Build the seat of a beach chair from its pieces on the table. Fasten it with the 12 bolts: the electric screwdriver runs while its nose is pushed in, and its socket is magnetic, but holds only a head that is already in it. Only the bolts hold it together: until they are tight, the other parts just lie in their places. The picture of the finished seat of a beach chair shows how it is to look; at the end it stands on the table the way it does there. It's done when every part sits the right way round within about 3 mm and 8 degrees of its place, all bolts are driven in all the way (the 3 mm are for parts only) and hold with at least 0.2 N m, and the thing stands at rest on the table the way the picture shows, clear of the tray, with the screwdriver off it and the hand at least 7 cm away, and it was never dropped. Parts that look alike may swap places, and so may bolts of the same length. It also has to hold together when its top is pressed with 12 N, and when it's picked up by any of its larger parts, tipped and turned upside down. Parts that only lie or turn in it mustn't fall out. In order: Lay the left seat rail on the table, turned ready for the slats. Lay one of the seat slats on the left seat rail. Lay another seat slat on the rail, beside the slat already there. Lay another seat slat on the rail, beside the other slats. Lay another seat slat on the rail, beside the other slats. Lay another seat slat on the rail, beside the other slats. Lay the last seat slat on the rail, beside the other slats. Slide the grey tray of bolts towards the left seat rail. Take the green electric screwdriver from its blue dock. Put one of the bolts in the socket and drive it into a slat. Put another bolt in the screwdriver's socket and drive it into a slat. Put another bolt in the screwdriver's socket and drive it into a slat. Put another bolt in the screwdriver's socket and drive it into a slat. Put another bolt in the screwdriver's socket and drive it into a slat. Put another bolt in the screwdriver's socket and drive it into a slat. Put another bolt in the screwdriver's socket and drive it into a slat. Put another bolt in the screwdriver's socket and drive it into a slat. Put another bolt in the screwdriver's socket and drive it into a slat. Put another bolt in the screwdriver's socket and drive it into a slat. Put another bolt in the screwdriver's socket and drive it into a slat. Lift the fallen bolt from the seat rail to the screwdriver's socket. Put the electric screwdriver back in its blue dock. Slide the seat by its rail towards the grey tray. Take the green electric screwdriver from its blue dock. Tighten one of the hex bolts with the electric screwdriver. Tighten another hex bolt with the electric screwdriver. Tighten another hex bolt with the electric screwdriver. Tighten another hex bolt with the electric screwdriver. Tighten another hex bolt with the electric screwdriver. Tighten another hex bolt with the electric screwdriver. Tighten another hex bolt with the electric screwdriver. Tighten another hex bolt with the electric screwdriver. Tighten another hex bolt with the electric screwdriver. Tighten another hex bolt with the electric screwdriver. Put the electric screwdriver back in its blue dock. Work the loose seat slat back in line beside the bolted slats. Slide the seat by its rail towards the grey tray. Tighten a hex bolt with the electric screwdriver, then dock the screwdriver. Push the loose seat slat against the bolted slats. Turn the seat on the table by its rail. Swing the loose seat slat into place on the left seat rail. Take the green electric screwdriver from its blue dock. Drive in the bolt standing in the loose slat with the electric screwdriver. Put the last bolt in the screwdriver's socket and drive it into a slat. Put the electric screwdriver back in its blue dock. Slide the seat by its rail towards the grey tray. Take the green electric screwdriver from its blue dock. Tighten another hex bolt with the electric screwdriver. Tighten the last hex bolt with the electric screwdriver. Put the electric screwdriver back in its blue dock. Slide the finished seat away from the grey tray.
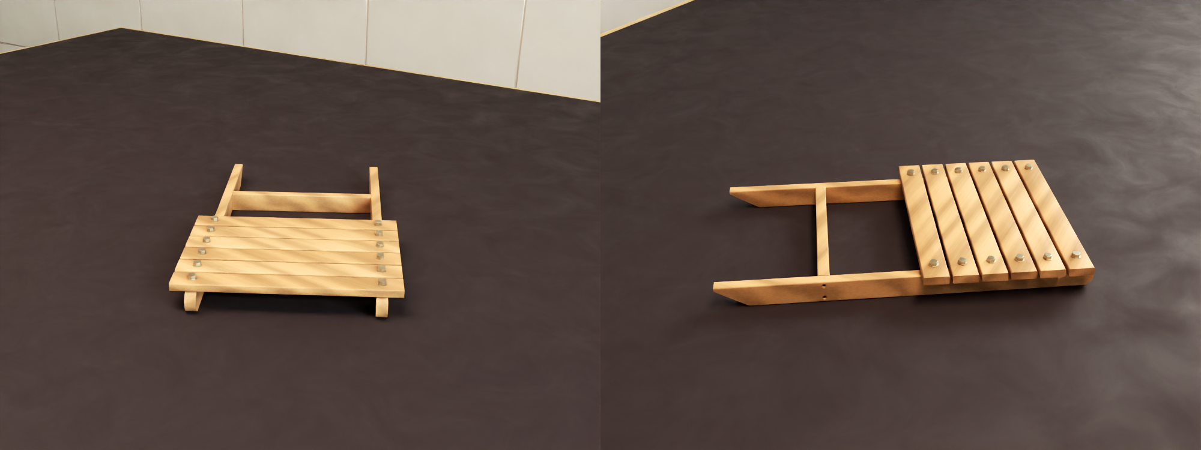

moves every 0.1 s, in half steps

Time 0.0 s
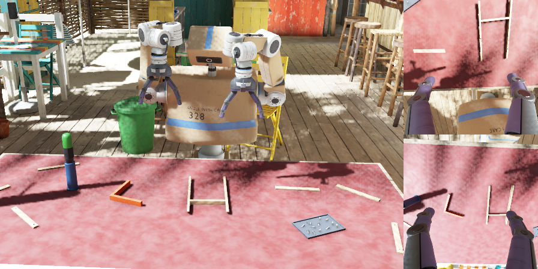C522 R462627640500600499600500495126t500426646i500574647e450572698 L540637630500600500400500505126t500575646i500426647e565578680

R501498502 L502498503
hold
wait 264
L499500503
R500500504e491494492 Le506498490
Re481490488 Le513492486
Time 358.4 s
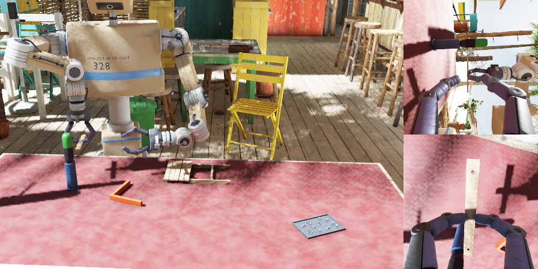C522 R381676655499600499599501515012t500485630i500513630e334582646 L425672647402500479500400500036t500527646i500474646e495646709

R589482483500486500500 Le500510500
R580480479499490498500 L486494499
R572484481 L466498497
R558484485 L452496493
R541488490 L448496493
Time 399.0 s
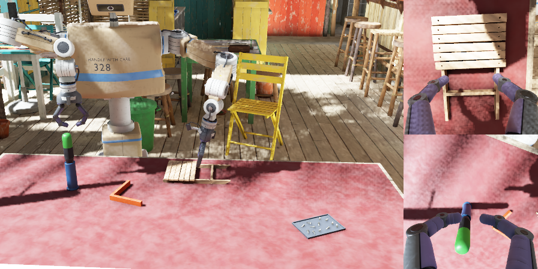C522 R375654643500600499598500521028t500478630i500522630e326564650 L499690651482598501505500600079t500548646i500452647e526603698

L487448501497500463500e475444464
L494468501500500479500
hold
hold
hold
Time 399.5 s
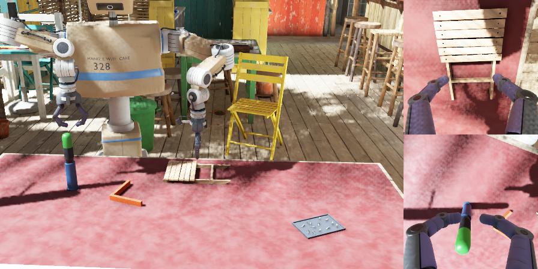C522 R375654643500600499598500521028t500478630i500522630e326564650 L498683651500600499505501600079t500548646i500452647e523595694

hold
hold
B499504497
B499510492
B498518486
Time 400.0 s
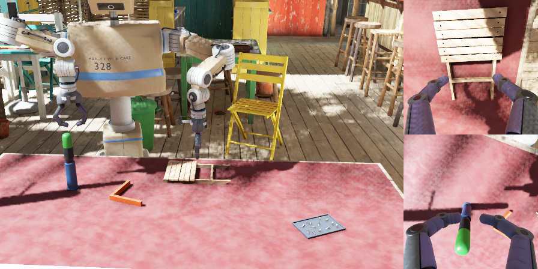C522 R376654644500600499598500519028t500478630i500522630e327564652 L499683650500600500507500600079t500548646i500452647e525595693

B497525481
B496531476
B495538471
B495545465
B494551461
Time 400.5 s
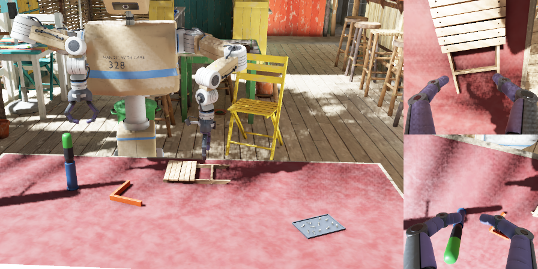C522 R385654653500600499600500509028t500478630i500522630e336564664 L508683646500600500517500599079t500548646i500452647e536595687

B494555457
B494559454
B494564451
B493566450
B493568448
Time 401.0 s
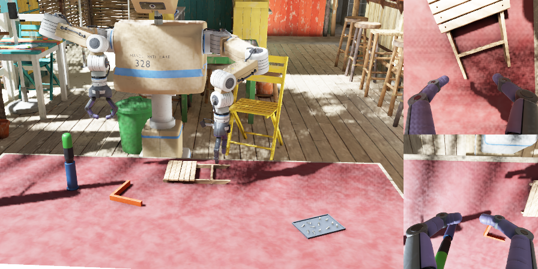C522 R402654666500600499600500492028t500478630i500522630e355564685 L522683638499600500533500594079t500548646i500452647e556595674

B493570445
B493572444
B493571446
B493571446
B494568447
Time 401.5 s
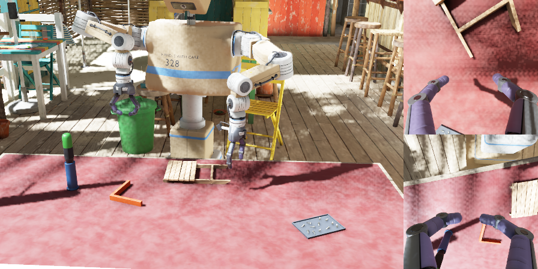C522 R424654678500600499596500472028t500478630i500522630e381564705 L536683626499600500552500586079t500548646i500452647e576595655

B494568447
B494563451
B493561454
B494556457
B494552460
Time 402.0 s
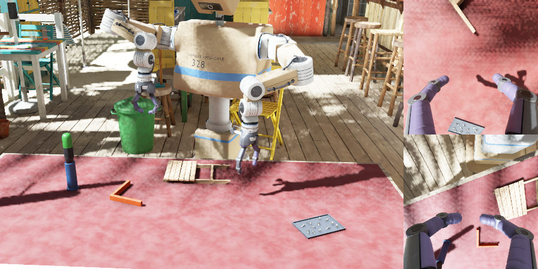C522 R444654683499600499590500456028t500478630i500522630e408564718 L546683614499600500565500576079t500548646i500452647e591595634

L499496503 B495545465
B495539470
B496533475
B497527479
B498520484
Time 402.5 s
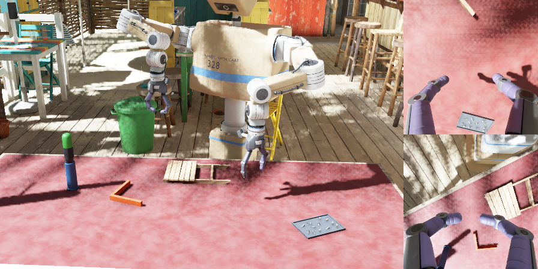C522 R456654685499600499585500448028t500478630i500522630e424564724 L550683606499600500572500569079t500548646i500452647e597595621

B498513490
hold
hold
hold
hold
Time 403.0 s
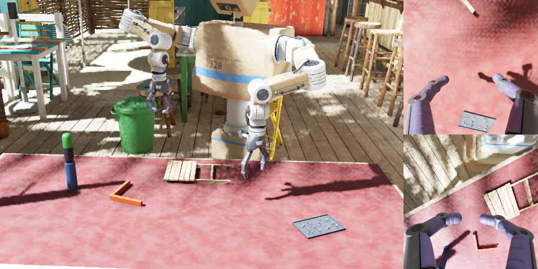C522 R457654685499600499585500447028t500478630i500522630e427564725 L550683605499600500573500568079t500548646i500452647e599595619

hold
hold
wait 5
Lt500501500i500499500
Lt500507501i500493501
Lt500514502i500484502
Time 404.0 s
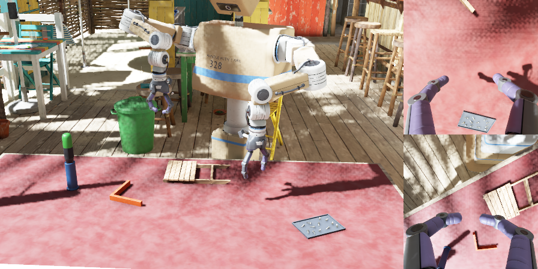C522 R457654685499600499585500447028t500478630i500522630e427564724 L551683605499600500573500568083t500550647i500451647e599595619

Lt500523500i500478500
Lt500519499i500481499
hold
Lt500504499i500495499
hold
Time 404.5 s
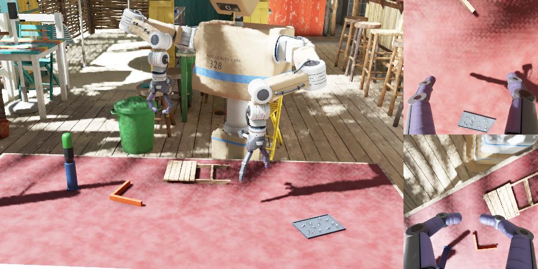C522 R457654685499600499585500447028t500478630i500522630e427564724 L551683605499600500573500568126t500574646i500426647e599595619

hold
hold
Lt500498500i500502500
L515498489497502499500t500496501i500505502
L531500473494504497500t500490503i500514504e511484498
L549500453488506495500t500484504i500525505e515470498
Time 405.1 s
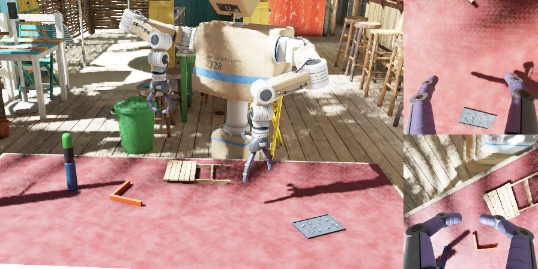C522 R457655685499600499585500447028t500478630i500522630e427564725 L555684601501600497574501567117t500568648i500435649e600594618

L562496439484510493500t500480504i500530504
L567494429482512492500t500484502i500525502
L573502430478514490500t500488500i500519499e526494501
L574498427474516487500t500492499i500511498
L573498430473518486500t500493497i500508496
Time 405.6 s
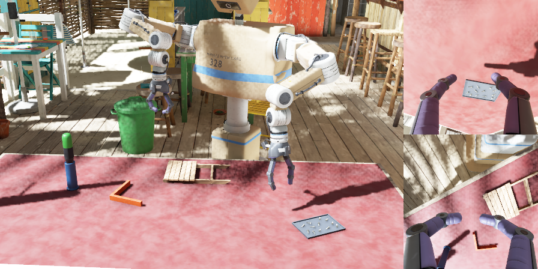C522 R457654685499600499585500447028t500478630i500522630e427563724 L573683582508597479583505556062t500545650i500467651e608589619

L571502431472518484500t500515495i500473495
L571502431472516484500t500512496i500480496
L573502430474516483500t500513497i500476497
L572504428477516484500t500501499i500493498
L567510431478514485500i500496499e507512500
